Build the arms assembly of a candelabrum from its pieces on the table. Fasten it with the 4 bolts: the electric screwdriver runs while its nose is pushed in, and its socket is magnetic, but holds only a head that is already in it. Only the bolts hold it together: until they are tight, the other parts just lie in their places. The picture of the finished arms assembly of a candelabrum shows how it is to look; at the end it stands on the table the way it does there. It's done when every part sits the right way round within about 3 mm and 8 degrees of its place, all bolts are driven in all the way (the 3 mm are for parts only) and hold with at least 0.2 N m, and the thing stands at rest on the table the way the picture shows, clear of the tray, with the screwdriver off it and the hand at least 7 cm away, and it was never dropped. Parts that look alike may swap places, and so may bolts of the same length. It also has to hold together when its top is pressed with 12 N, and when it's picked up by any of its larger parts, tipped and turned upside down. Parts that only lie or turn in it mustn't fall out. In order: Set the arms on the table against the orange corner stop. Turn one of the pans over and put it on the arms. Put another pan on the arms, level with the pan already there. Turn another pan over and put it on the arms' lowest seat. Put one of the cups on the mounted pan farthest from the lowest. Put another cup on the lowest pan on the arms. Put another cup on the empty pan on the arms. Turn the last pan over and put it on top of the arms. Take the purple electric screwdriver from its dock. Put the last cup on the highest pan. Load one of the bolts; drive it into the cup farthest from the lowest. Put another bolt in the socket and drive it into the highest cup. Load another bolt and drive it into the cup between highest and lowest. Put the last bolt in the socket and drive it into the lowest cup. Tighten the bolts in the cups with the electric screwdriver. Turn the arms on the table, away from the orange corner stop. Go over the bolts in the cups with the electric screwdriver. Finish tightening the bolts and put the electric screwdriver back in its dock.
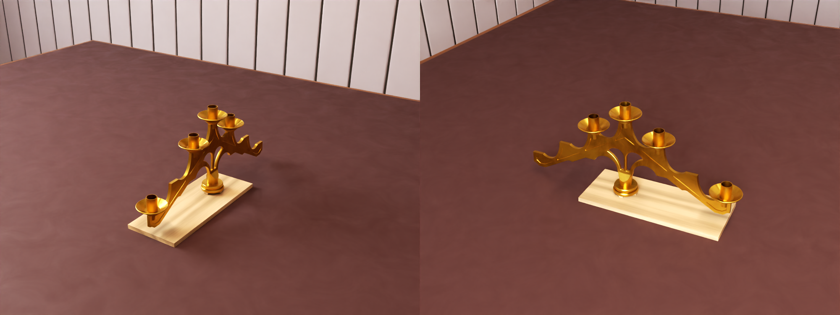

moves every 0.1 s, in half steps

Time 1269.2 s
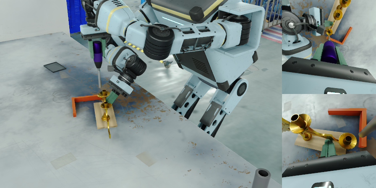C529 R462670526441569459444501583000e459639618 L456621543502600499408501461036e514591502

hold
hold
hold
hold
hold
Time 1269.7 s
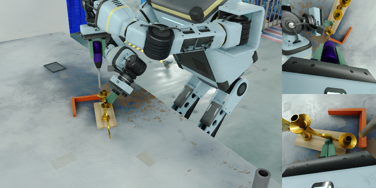C529 R462670526441569459444501583000e459639618 L456621543502600499408501461036e514591502

hold
hold
hold
hold
hold
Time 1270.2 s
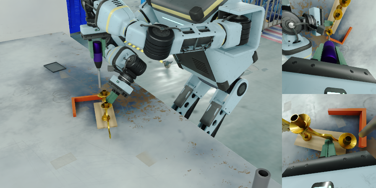C529 R462670526441569459444501583000e459639618 L456621543502600499408501461036e514591502

hold
hold
hold
hold
hold
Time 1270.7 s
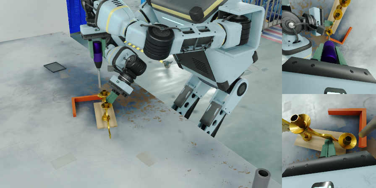C529 R462670526441569459444501583000e459639618 L456621543502600499408501461036e514591502

hold
hold
hold
hold
hold
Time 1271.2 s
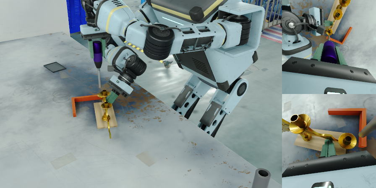C529 R462670526441569459444501583000e459639618 L456621543502600499408501461036e514591502

hold
hold
hold
hold
hold
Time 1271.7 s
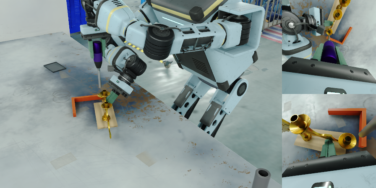C529 R462670526441569459444501583000e459639618 L456621543502600499408501461036e514591502

hold
hold
hold
hold
hold
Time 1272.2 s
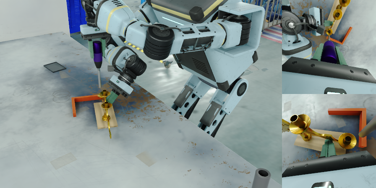C529 R462670526441569459444501583000e459639618 L456621543502600499408501461036e514591502

hold
hold
hold
hold
hold
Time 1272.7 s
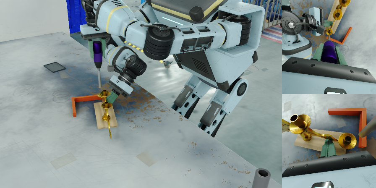C529 R462670526441569459444501583000e459639618 L456621543502600499408501461036e514591502

hold
hold
hold
hold
hold
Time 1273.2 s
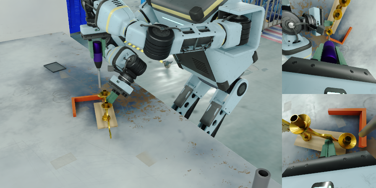C529 R462670526441569459444501583000e459639618 L456621543502600499408501461036e514591502

hold
hold
hold
hold
hold
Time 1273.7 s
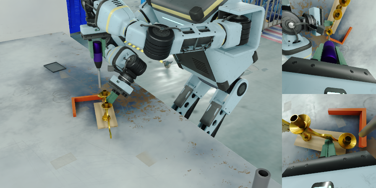C529 R462670526441569459444501583000e459639618 L456621543502600499408501461036e514591502

hold
hold
hold
hold
hold
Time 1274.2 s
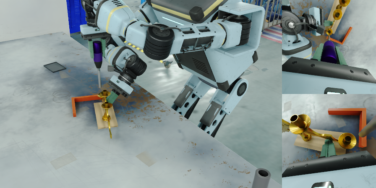C529 R462670526441569459444501583000e459639618 L456621543502600499408501461036e514591502

hold
hold
hold
hold
hold
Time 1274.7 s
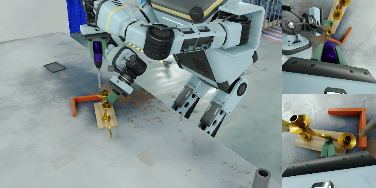C529 R462670526441569459444501583000e459639618 L456621543502600499408501461036e514591502

hold
hold
hold
hold
hold
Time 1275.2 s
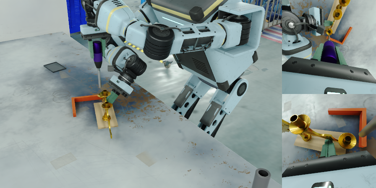C529 R462670526441569459444501583000e459639618 L456621543502600499408501461036e514591502

hold
hold
hold
hold
hold
